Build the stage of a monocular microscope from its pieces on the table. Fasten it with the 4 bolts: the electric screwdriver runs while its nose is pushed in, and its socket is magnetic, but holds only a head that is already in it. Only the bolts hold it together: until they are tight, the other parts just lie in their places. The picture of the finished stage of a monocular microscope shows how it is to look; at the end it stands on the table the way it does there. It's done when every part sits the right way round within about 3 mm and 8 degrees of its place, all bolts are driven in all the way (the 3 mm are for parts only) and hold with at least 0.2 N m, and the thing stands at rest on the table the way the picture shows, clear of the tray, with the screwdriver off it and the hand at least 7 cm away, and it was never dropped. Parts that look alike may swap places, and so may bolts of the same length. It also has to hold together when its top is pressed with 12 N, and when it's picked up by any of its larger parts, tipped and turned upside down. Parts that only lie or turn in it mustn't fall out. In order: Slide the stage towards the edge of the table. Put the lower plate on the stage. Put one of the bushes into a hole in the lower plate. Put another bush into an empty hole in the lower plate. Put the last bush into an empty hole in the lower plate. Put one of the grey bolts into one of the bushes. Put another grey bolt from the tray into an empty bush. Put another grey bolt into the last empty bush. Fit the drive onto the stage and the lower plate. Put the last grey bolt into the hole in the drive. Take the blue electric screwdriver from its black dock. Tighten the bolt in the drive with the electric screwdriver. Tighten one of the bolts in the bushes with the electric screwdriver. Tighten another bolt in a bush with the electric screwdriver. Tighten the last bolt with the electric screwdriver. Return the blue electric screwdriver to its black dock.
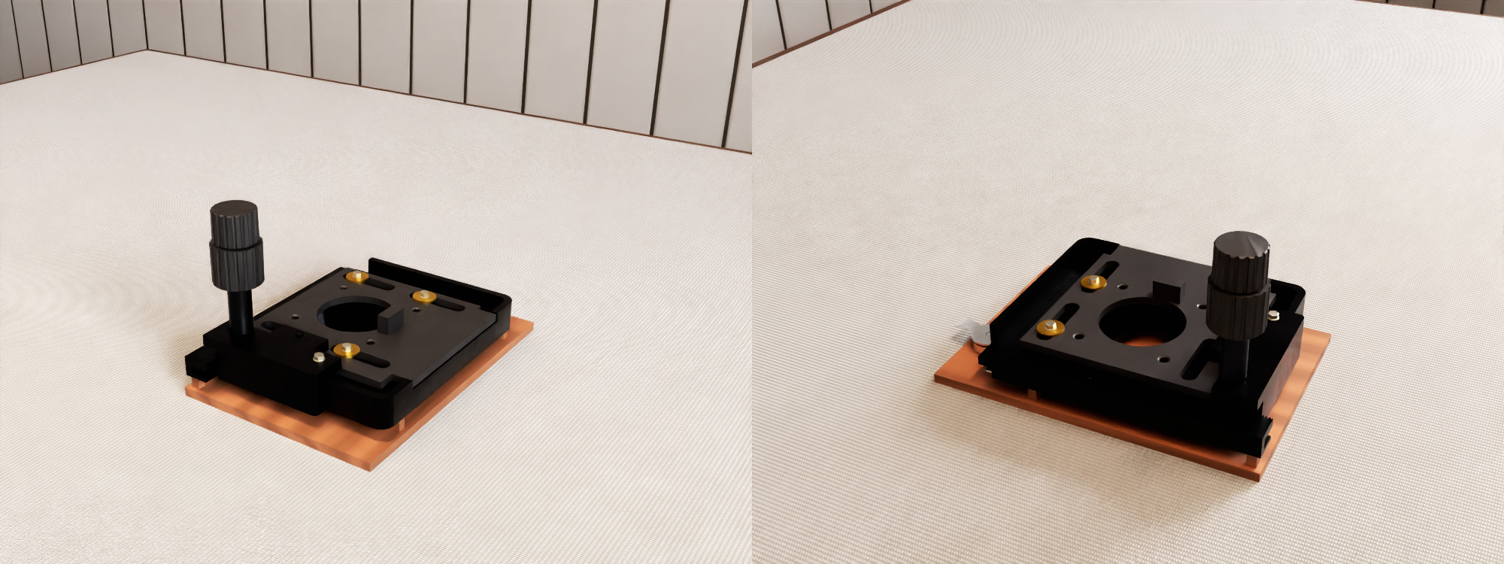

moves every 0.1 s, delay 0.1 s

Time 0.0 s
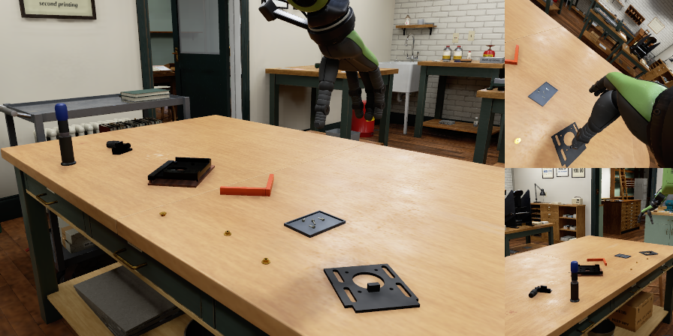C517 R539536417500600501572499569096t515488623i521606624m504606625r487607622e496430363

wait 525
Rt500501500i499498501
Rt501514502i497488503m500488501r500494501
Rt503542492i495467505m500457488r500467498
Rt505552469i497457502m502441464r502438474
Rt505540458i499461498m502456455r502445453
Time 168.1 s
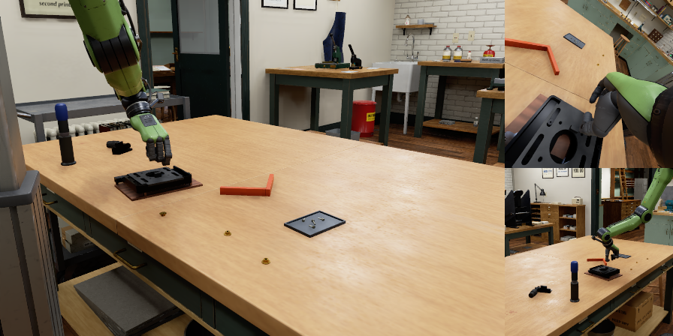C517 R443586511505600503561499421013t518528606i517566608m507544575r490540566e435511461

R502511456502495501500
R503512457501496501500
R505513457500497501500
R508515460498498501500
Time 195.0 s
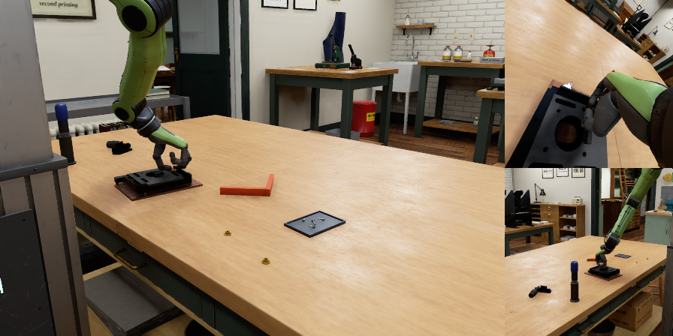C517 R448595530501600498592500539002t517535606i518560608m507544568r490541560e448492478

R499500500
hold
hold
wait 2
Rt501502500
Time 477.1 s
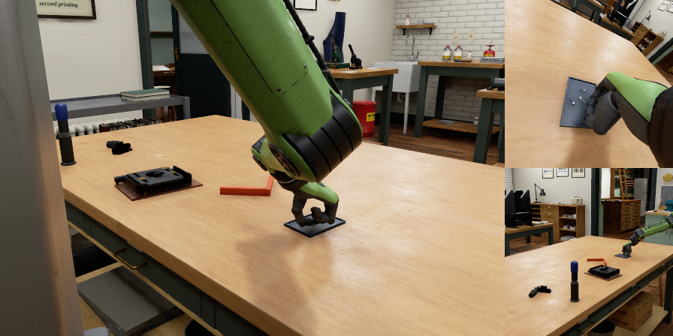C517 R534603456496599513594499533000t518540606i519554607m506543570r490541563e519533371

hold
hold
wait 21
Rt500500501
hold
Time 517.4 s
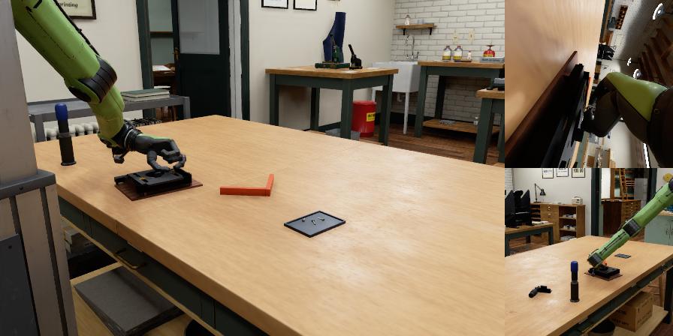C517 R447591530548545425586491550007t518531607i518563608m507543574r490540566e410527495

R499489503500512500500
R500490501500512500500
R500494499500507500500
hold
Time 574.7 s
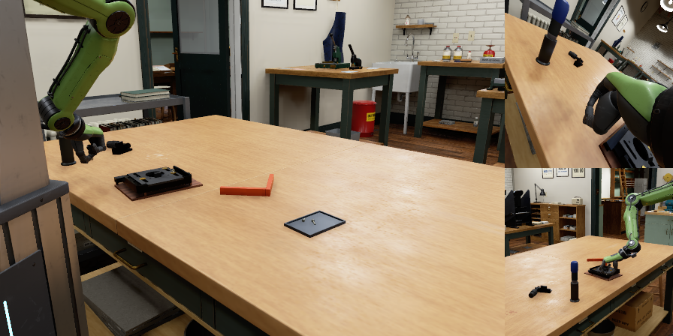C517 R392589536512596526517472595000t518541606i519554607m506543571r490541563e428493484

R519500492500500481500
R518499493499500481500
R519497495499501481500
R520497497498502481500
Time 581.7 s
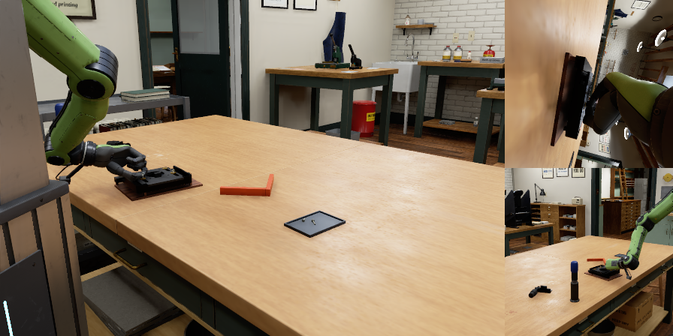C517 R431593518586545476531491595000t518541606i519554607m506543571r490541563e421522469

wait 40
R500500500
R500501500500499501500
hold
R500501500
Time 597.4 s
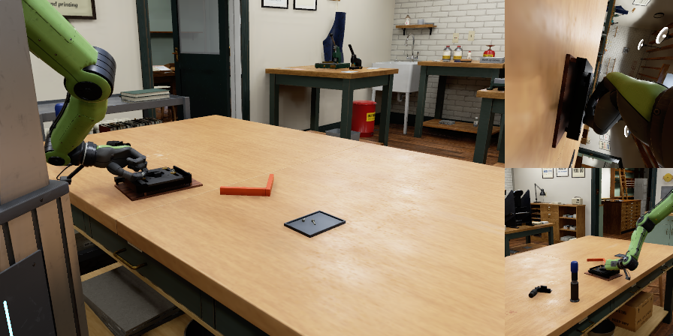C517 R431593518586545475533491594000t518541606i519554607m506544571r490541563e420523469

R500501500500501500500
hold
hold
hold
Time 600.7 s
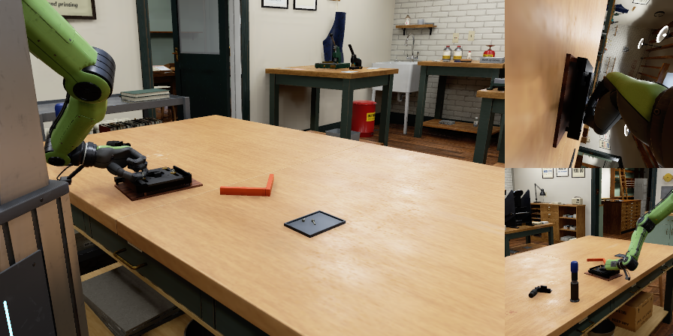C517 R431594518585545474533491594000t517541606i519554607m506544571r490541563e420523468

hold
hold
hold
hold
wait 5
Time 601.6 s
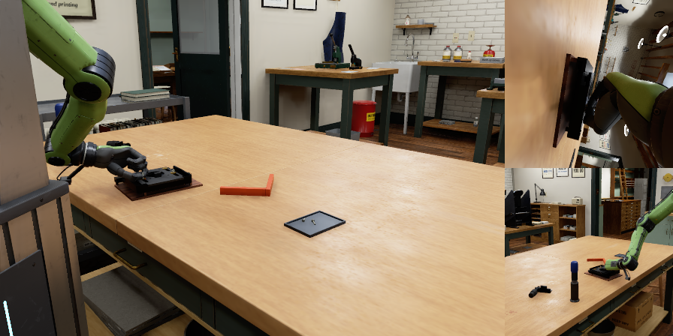C517 R431594518585545474533491594000t517541606i519554607m506544571r490541563e420523468

hold
R500500500500499500500
R500498500500498500500
R501497501500498500500
hold
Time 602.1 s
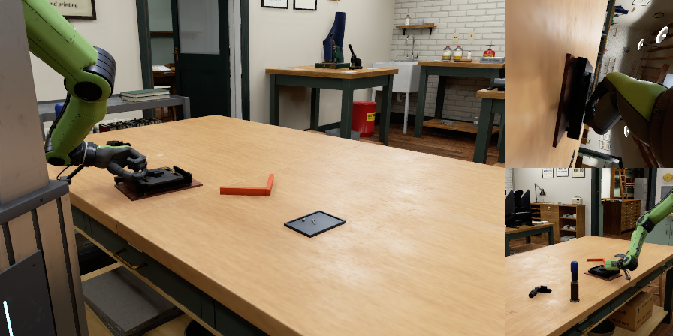C517 R431593518586545475532491594000t518541606i519554607m506544571r490541563e421522469

R500499500
hold
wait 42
R499501500
R499502499500500501500
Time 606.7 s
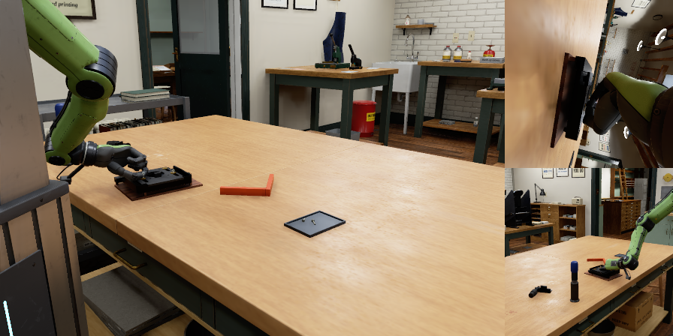C517 R431593518586545476531491595000t518541606i519554607m506544571r490541563e421522469

R500502499
hold
R501501500
R501502500
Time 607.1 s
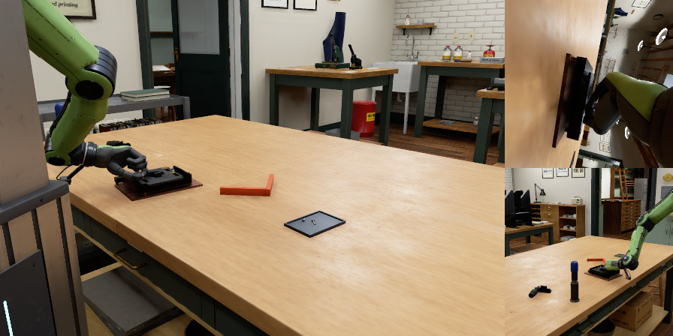C517 R431593518586546476531491595000t518541606i519554607m506544571r490541563e421523468

hold
R501502500500501500500
hold
hold
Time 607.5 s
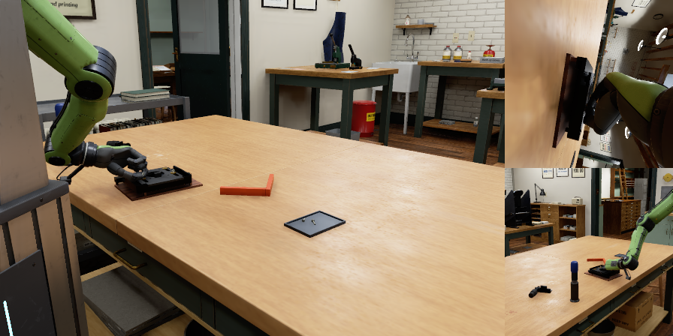C517 R431594518585546475532491594000t517541606i519554607m506544571r490541563e420523468

hold
hold
hold
hold
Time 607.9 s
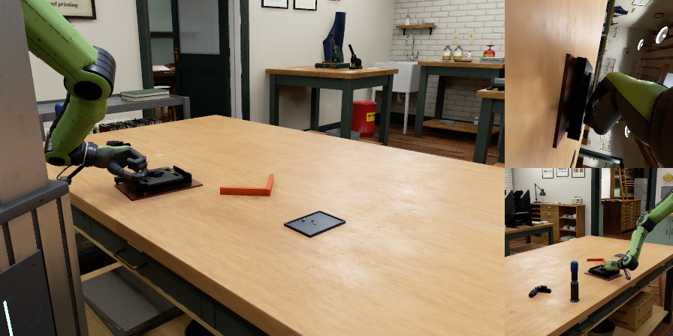C517 R431594518585546475532491594000t517541606i519554607m506544571r490541563e420523468

hold
hold
hold
hold
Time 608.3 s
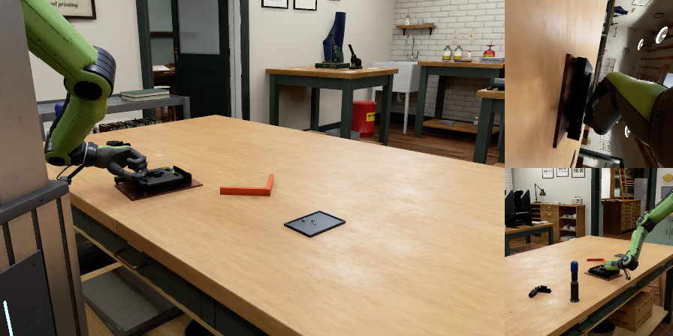C517 R431594518585546475532491594000t517541606i519554607m506544571r490541563e420523468

hold
hold
hold
hold
hold
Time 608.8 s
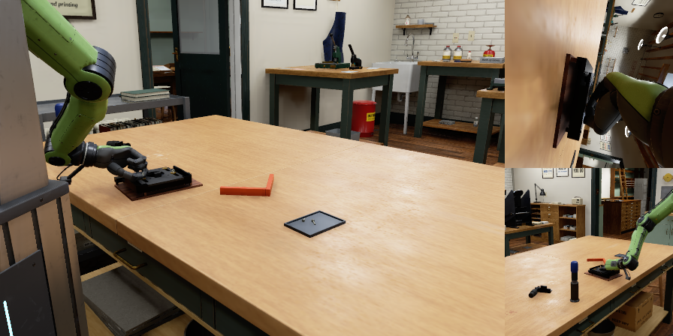C517 R431594518585546475532491594000t517541606i519554607m506544571r490541563e420523468

hold
hold
hold
hold
hold
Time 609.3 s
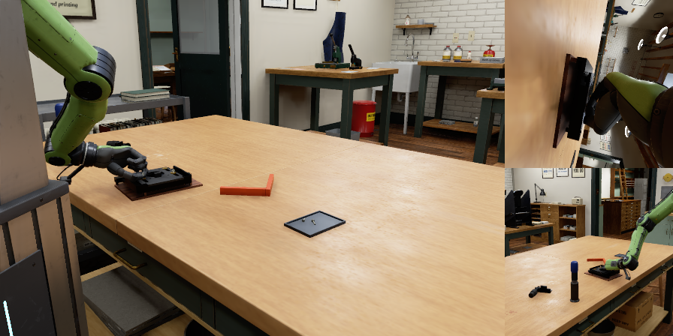C517 R431594518585546475532491594000t517541606i519554607m506544571r490541563e420523468

hold
R502502499
R502502499499499500500
hold
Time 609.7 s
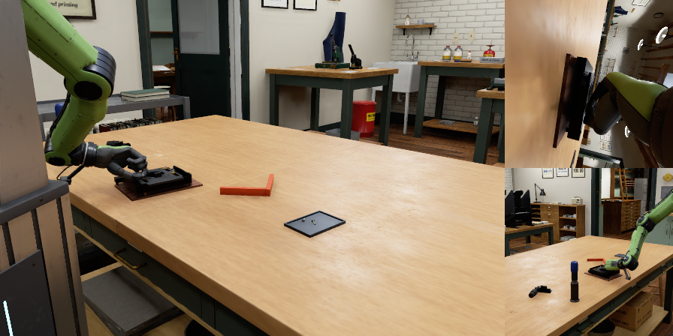C517 R431594518585546475532491594000t517541605i519554607m506544571r490541563e421523468

hold
R502502499500500500500
hold
hold
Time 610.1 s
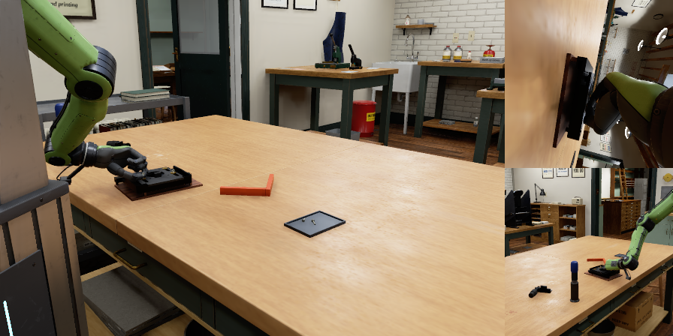C517 R431594518585546476531491595000t517541605i519554607m506544571r490541563e421523468

hold
hold
hold
hold
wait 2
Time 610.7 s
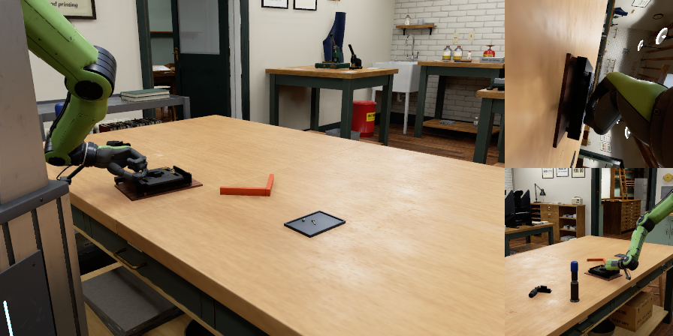C517 R431594518585546476531491595000t517541605i519554607m506544571r490541563e421523468

hold
hold
hold
hold
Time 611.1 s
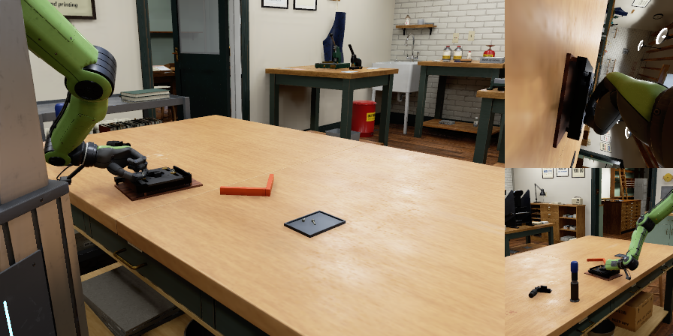C517 R431594518585546476532491595000t517541605i519554607m506544571r490541563e421523468

hold
hold
hold
hold
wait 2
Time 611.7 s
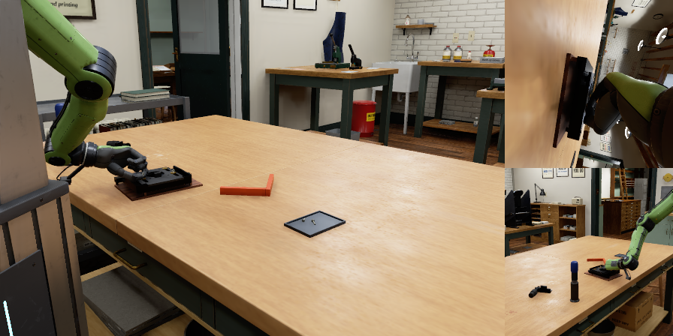C517 R431594518585546476532491595000t517541605i519554607m506544571r490541563e421523468

hold
hold
R502501500
R503501500
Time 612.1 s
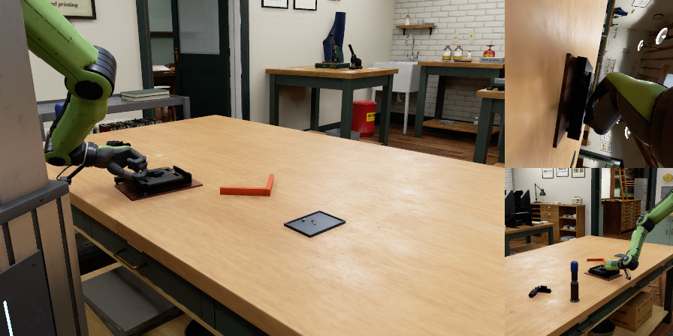C517 R431594518585546476531491595000t517541605i519554607m506544571r490541563e421523468

hold
hold
hold
hold
hold
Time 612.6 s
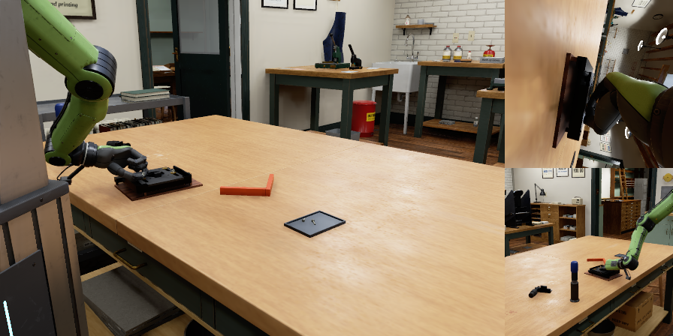C517 R431594518586546476531491595000t517541605i519554607m506544571r490541563e421523468

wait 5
Ri500500501
hold
hold
hold
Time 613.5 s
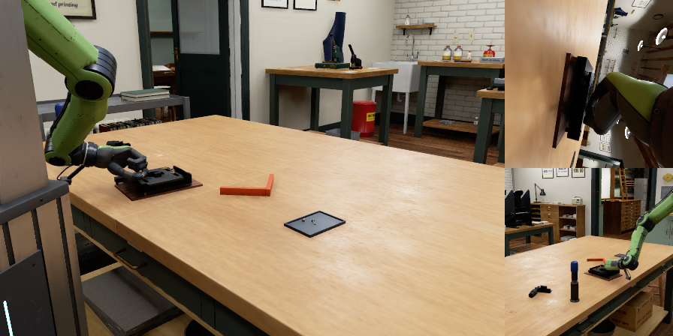C517 R431594518586546476531491595000t517541606i519554607m506544571r490541563e421523468

hold
hold
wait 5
Rt501501500
hold
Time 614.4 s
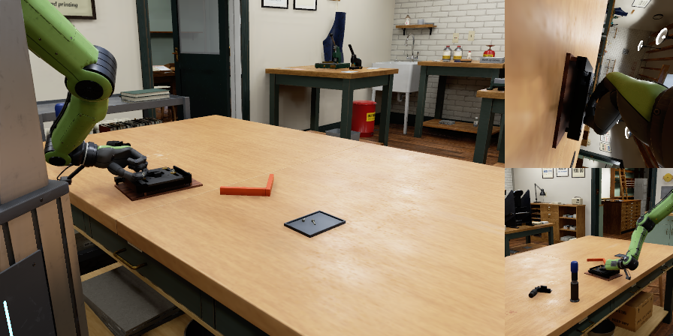C517 R431594518586546476531491595000t517541606i519554607m506544571r490541563e421523468

hold
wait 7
R502499499500499500500
R502496499500497499500
R502490500500495499500
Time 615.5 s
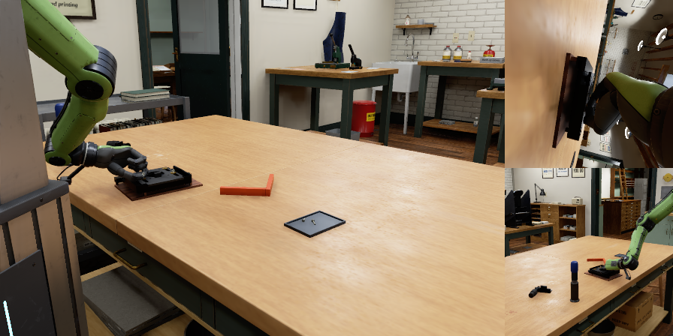C517 R431593518586546477530491595000t518541606i519554608m506544571r490541563e422522468

R501485500501493499500
R500483498501491499500
R500483497500490499500
R500487498500491499500
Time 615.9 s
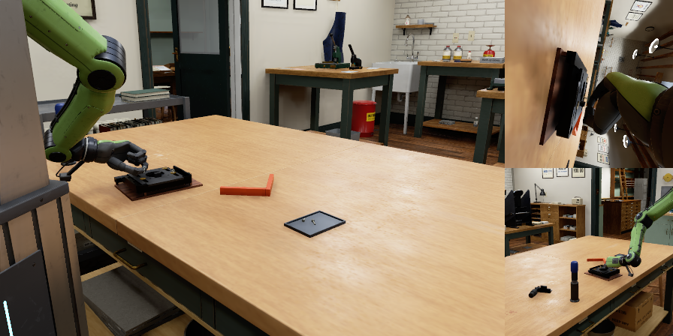C517 R432587518589545488519490598000t518541606i519554608m506544571r490541563e429515470

R500492499500494500500t500501500
R500496499500497500500
hold
Ri500499499
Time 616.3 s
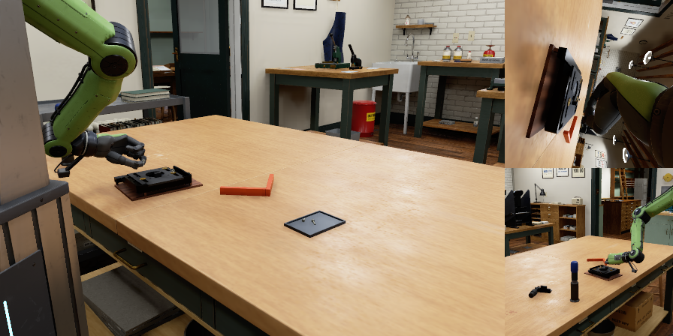C517 R432584518589545495511490599000t518541606i519554608m506544571r490541563e431511471

hold
hold
hold
hold
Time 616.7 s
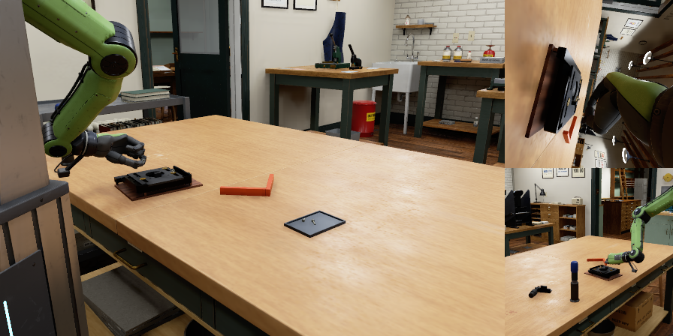C517 R432584518589545494511490599000t518541606i519554608m506544571r490541563e431511471

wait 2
B500500498
R502501499t499501499 B500500492
R508502497500501499500 B500500484
R514503494501502499500 B500500475
R517503493501503499500 B500500466
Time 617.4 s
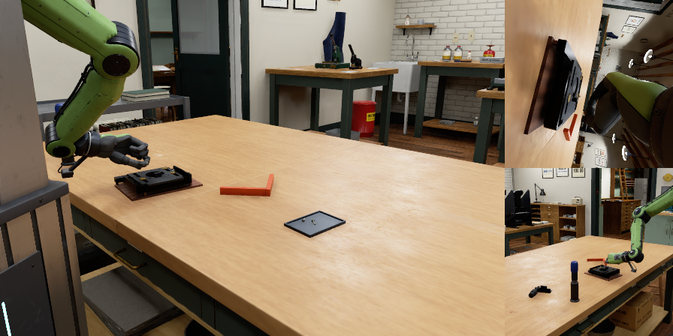C517 R438585516589544491515490598000t517541606i519554608m506544571r490541563e436511468

R518504492501503498500 B500500458
R518504491501503498500 B500500451
R517504491501503499500 B500500444
R515503491501502499500 B500500438
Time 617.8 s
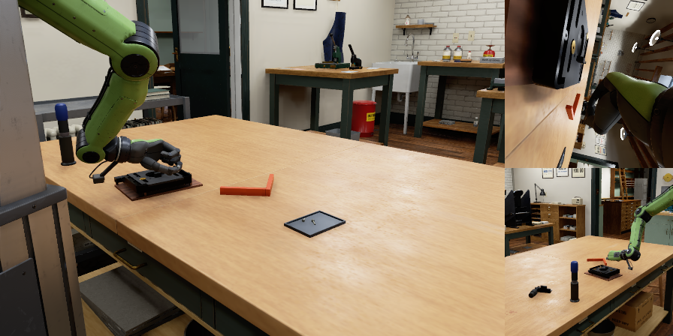C517 R464586503587542476532488594000t517541606i519554608m506544571r490541563e451512458

R514502491501502499500 B500500432
R512502491501502499500 B500500427
R510502491500502499500 B500500423
R508502491 B500500420
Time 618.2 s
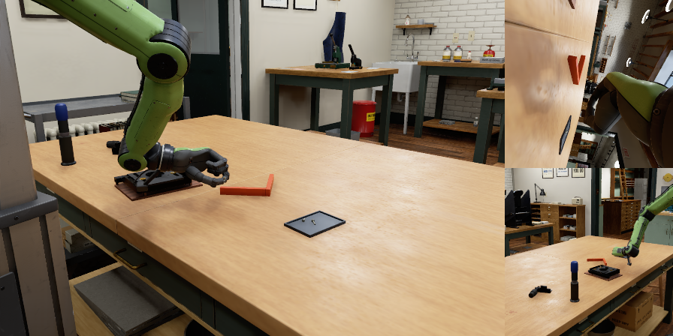C517 R494587480580541456553486584000t517541606i519554608m506544571r490541563e469511440

R506501492500501499500 B500500418
R504501494 B500500416
R502501496 B500500416
R501500497 B500500415
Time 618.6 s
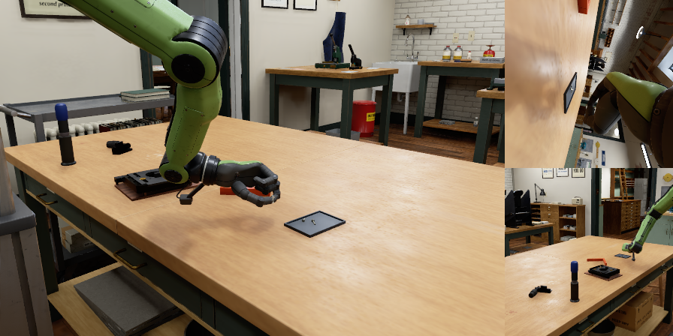C517 R520588448567540437572486568000t517541606i519554608m506544571r490541563e484511417

B500500417
R500499501 B500500419
R499499503 B500500422
R498499506 B500500426
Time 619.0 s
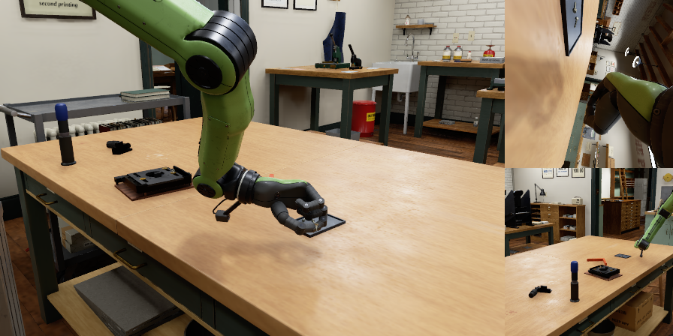C517 R534588413549540423586486548000t517541606i519554608m506544571r490541563e492511393

R497498508500499500500 B500500431
R498498511 B500500436
R498498512501498501500 B500500442
R498497514501498501500 B500500450
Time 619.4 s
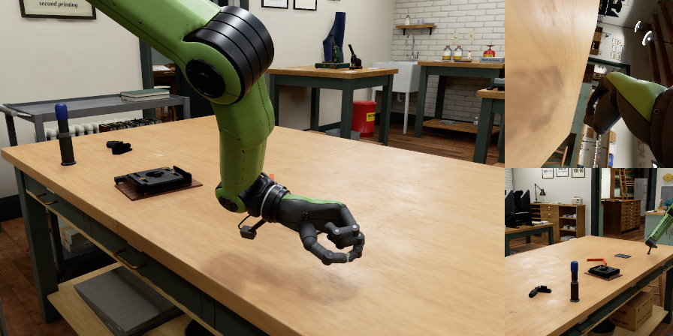C517 R540588387534541415594486531000t517541606i519554608m506544571r490541563e495512374

R498496515500498501500 B500500457
R499496517500498501500 B500500465
R499496518501497501500 B500500473
R499496520501497502500 B500500481
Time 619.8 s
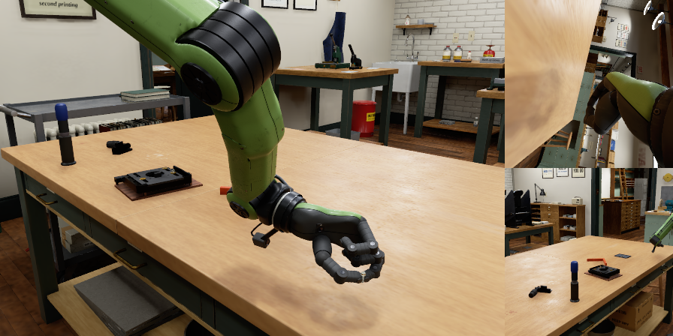C517 R541586375525542413597488522000t517541606i519554608m506544571r490541563e496511364

R499496520501497502500 B500500490
R500496519501497501500
R500496518501498501500
R499497513500498501500
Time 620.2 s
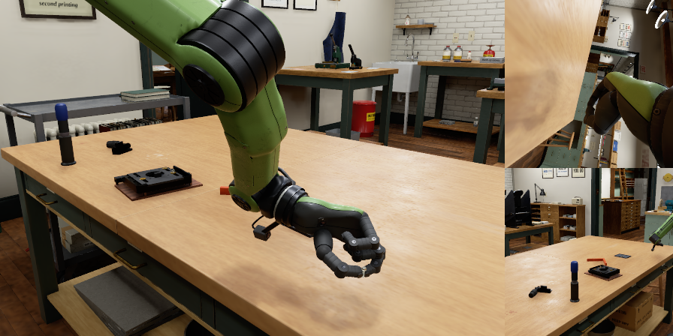C517 R541585380526544414597490524000t517541606i519554608m506544571r490541563e497511365

R499498507
R500499502
R500500500500500500500
hold
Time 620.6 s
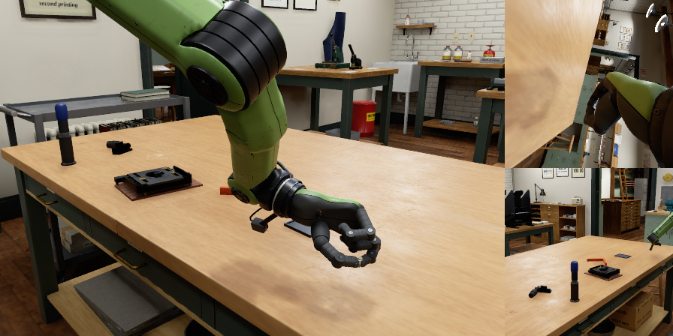C517 R541584382527544414596490525000t517541606i519554608m506544571r490541563e497511366

hold
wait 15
Rt501500500
hold
hold
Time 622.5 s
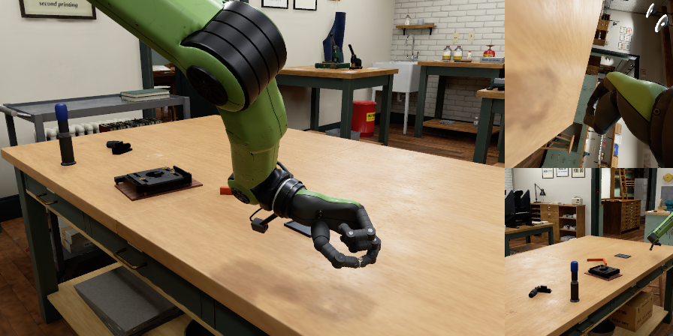C517 R541584382527544414596490525000t517541606i519554608m506544571r490541563e497511366

hold
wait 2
R500500501
R497502507502499502500
R493506515504497504500
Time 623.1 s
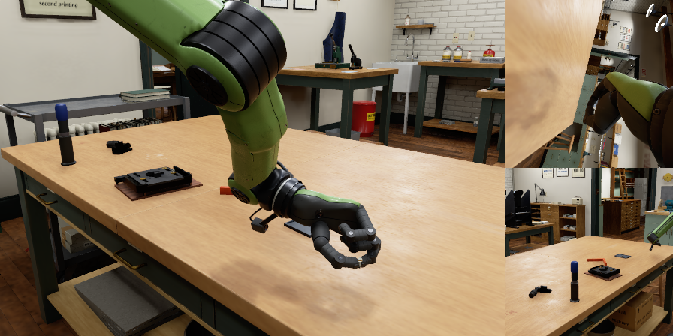C517 R541584382527545415596491525000t518541606i519554607m506544571r490541563e497512366

R486510526507495507500
R481514537509493510500
R477514542510492511500
R474513542511492511500
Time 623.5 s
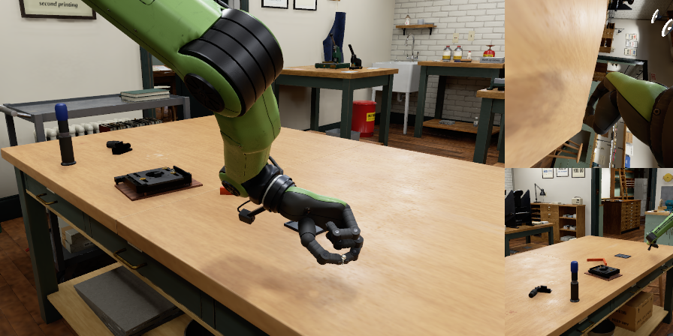C517 R534590395528556422594498533000t518541606i519554607m506544571r490541563e495515368

R472510542511492511500
R471507543510491510500
R470505543510491510500
R470504543510491510500
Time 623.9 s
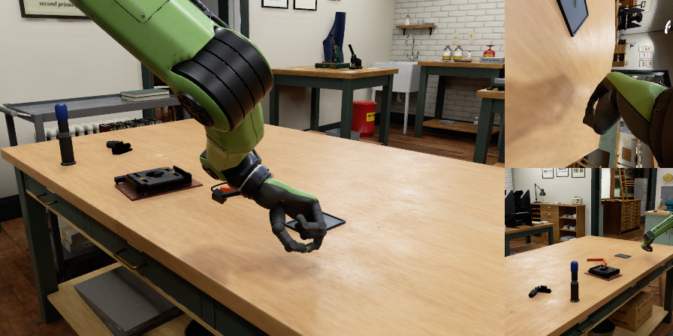C517 R523594414527571435589507545000t518541606i519554607m506544571r490541563e492520371

R469502542510491510500
R467501540510491509500
R467499539510491509500
R466499539510490509500t499500500
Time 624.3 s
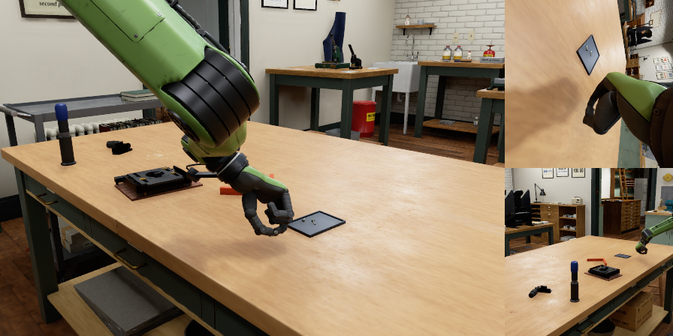C517 R509595432524583450581512558000t518541606i519554607m506544571r490541563e488525374

R465499538510490509500
R465499537510490509500
R463499536511490509500
R462498536511490509500
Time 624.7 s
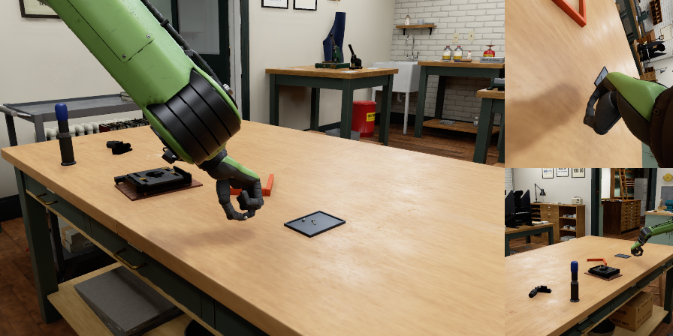C517 R494595449518592466570512571000t517541606i519554607m506544571r490541563e482532377

R462498535511490509500
R462500534511490509500
R461502533511490509500
R459503533510491509500
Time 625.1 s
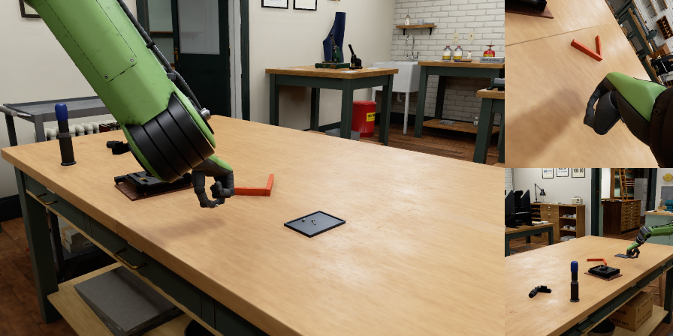C517 R478595465509598483557509582000t517541606i519554607m506544571r490541563e472539380

R458505531510491509500
R457508528510491509500
R458511525509492509500
R459514524508493508500
